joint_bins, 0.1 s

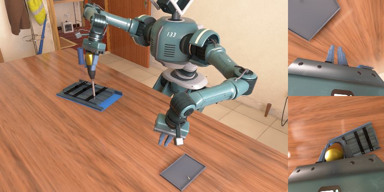R joints 114 33 -97 102 -87 83 -117, 500 -104 216, 33 3 -94, 10 -100 1, 37. L joints 80 62 -79 75 -76 88 50, 503 379 71, -2 -33 -94, 62 -75 25, 12. Torso joints 274. Base. Camera 1020 808 647, -60 -63 -50, -73 69 2

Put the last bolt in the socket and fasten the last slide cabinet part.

128 128 128 128 128 128 128 0 132 127 125 119 116 131 146 27 128 128 128 128
